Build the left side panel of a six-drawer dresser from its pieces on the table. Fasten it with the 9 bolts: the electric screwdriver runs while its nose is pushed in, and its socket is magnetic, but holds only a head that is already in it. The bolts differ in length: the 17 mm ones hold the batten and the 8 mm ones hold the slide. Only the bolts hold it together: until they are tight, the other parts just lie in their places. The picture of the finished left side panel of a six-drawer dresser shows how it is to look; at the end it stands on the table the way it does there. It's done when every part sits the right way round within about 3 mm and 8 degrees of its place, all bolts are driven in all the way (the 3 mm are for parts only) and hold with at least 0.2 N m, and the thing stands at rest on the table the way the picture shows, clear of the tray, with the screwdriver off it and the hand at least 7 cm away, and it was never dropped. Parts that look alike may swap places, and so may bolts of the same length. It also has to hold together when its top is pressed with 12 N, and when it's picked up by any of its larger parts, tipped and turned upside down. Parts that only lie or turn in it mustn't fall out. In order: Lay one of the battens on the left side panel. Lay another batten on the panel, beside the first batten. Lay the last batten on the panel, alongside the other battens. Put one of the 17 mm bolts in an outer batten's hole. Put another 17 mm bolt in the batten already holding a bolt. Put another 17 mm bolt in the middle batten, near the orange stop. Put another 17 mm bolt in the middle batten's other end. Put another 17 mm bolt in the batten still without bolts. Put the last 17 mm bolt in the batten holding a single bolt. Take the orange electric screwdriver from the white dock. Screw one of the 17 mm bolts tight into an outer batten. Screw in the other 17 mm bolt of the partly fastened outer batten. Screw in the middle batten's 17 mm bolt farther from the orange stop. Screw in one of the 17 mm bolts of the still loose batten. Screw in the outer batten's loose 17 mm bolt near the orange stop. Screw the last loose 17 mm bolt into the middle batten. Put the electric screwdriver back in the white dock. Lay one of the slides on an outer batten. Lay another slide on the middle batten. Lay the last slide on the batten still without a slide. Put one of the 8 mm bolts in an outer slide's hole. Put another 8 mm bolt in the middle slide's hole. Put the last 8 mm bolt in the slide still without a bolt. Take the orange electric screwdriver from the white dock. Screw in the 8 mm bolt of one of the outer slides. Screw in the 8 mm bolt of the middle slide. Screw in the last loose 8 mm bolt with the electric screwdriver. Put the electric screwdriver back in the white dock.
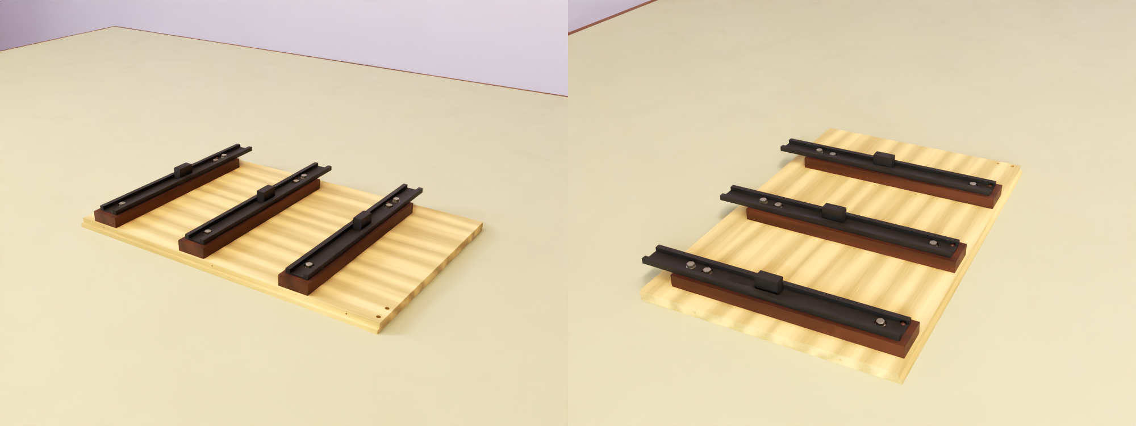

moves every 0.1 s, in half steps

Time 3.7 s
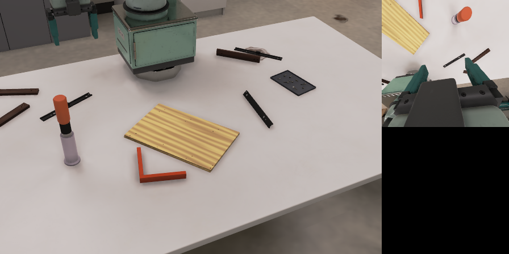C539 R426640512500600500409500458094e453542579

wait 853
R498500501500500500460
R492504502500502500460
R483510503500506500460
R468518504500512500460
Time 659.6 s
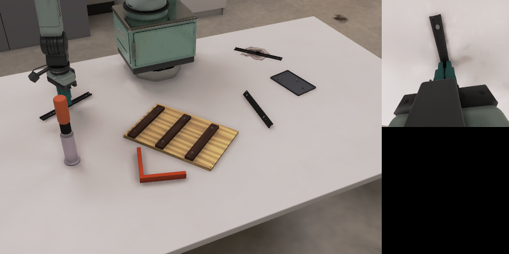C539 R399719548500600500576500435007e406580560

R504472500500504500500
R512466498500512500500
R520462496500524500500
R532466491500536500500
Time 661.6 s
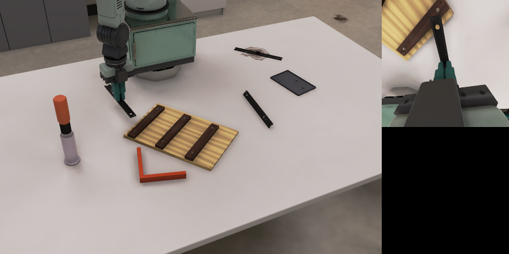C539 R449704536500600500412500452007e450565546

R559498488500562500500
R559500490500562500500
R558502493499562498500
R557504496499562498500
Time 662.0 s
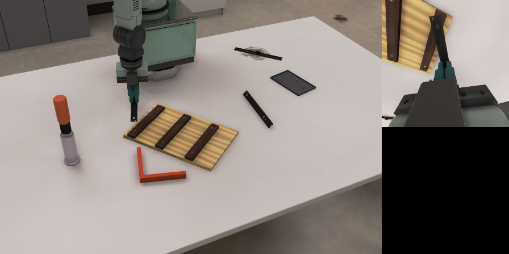C539 R461705534500600500400500497007e461565544

R558504498500562500500
R549508498500556500500
R544512501500550500500
R533512502500540500500
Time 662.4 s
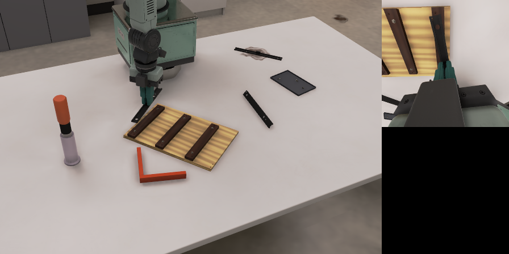C539 R472707534500600500407500536007e470567543

R526512502500530500500
R516512500499518498500
R507510501499508498500
R503506501
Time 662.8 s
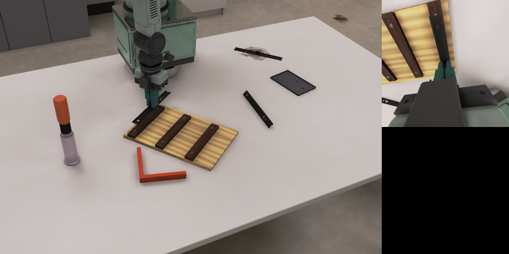C539 R475709534500600500412500547007e470569541

hold
hold
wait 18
R499500498
R499504494
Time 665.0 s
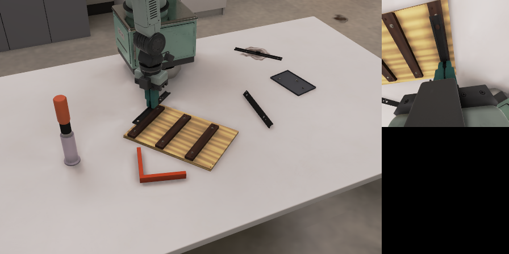C539 R474709534500600499412501547007e469569540

R497508490
R495514487
R492518486500502500500
R491518484
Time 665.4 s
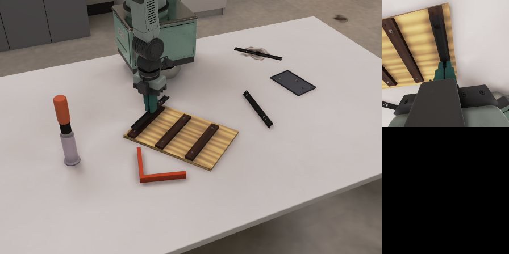C539 R473713531500600500412501548007e469572538

R492516486
R495512491
R497510495
R499508498
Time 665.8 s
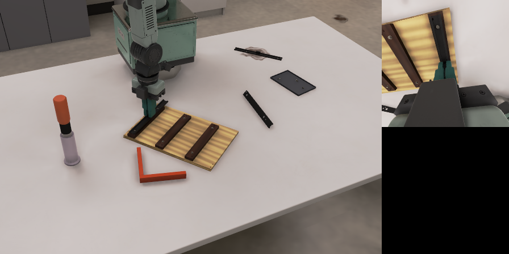C539 R472715529500600500412500548007e468575536

R498506501
R500504500
R500506500
hold
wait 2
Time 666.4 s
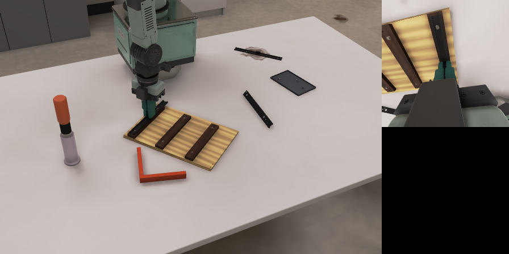C539 R472716529500600499412501548007e467576535

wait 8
R501506502
hold
hold
hold
hold
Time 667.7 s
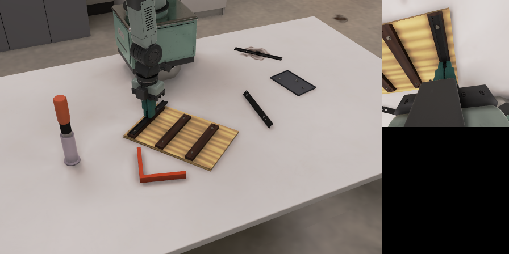C539 R472716529500600499412501548007e467576535

R503504501500500500508
R504500500
R504498500
R504498500502500499500
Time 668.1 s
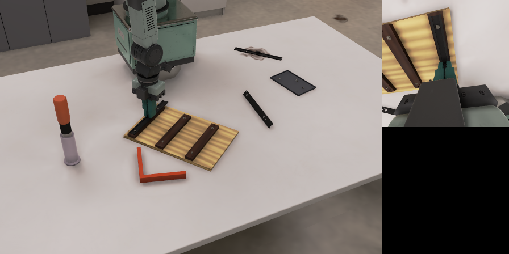C539 R472716529500600500412500548007e468576535

R504500503
R500502504
R498502505500500500500
R497500504
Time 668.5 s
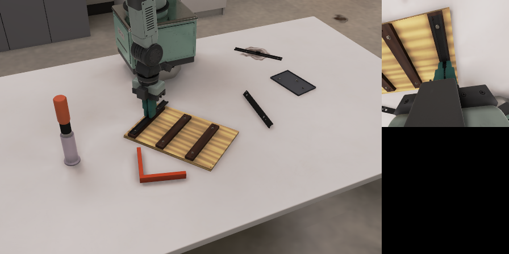C539 R473716530500600499412500548008e467576535

R496500505
R495500503
R496502500
R496502497
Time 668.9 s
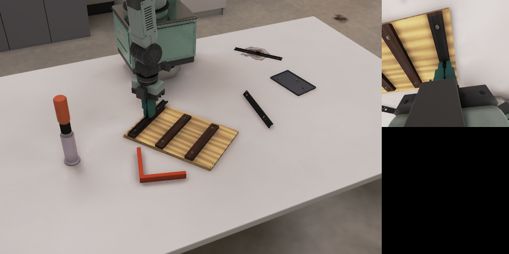C539 R472716530501600500412501548008e467576535

R497500495
hold
R500500496
R502500495
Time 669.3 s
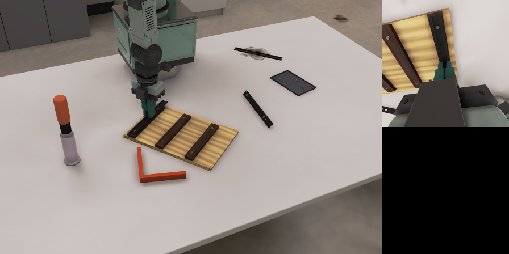C539 R472716529500600501412500548008e468576536

R504500495
R505500497
R505500502
hold
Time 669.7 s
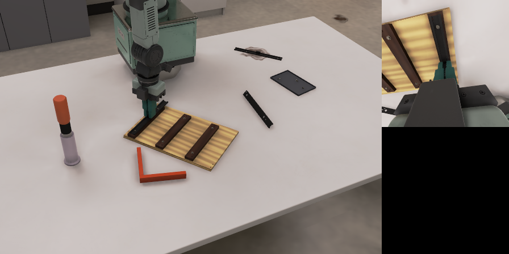C539 R473716529500600500412500548008e470576536

R502500503
R499500503
R498500501
hold
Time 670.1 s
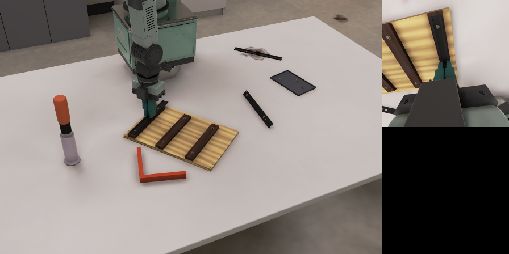C539 R473716529500600500412500548007e468576536

hold
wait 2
R498500501500500500522
hold
hold
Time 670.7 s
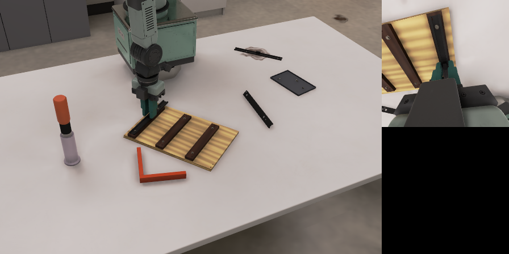C539 R472716530500600500412500548024e468576535

hold
hold
hold
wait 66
R500496500
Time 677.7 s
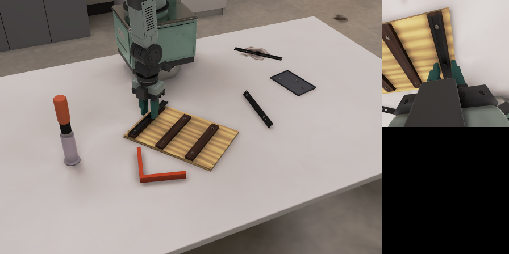C539 R472716530500600500412500548029e468576535

R504488500500498500500
R513480502500496500500
R524476505500490500500
R543470508500484500500
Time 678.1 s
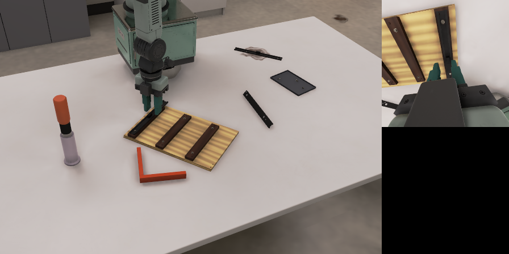C539 R476711530500600500410500543029e472572538

R559468515500478500512
R579470523500474500500
R589476528500470500500
R594482533500470500500
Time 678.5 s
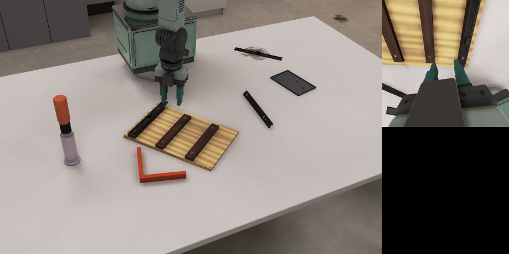C539 R493705535500600500403500524041e489566547

R595484539500472500500
R590488546500474500500
R588490552500474500500
R587492557500474500500
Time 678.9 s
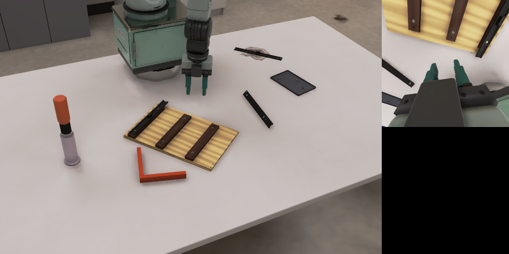C539 R513703546500600500400500504041e507564559

R581492560500476500500
R577494565502476499500
R574496571502476499500
R566496578500476500500
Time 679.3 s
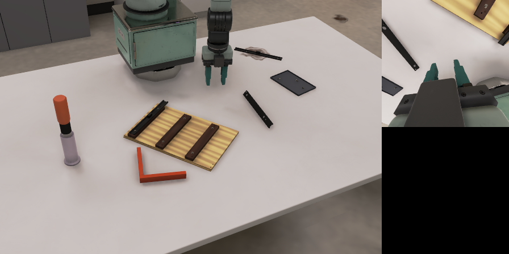C539 R529702560500600500401500486041e519563574

R564496586500476500500
R557498590500476500500
R550498591500476500500
R543496595500474500500
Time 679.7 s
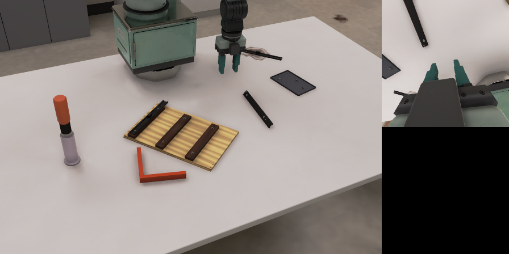C539 R540701580500600500405500469041e528563591

R538496598502474499500
R530496600502472499500
R526496600500470500500
R521496596500470500500
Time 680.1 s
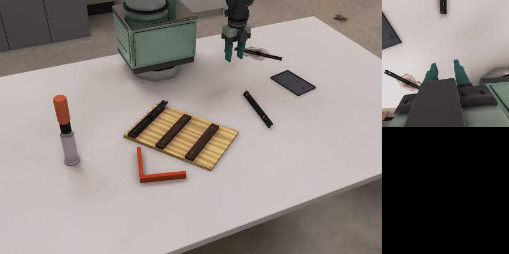C539 R547700601500600500414500449041e530562609

R520496599500468500500
R525500598500466500500
R533502592500466500500e496512587
R544504588502466499500
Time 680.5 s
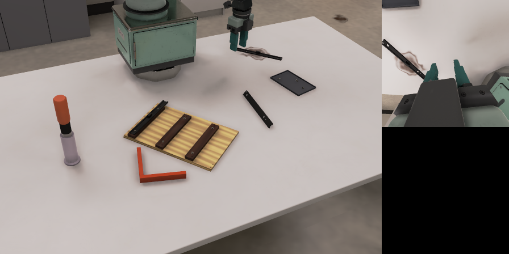C539 R552700621500600500429500430041e529563628

R553504583502468499500
R562508582500468500500
R564512579500468500500e502536570
R560516572500472500500
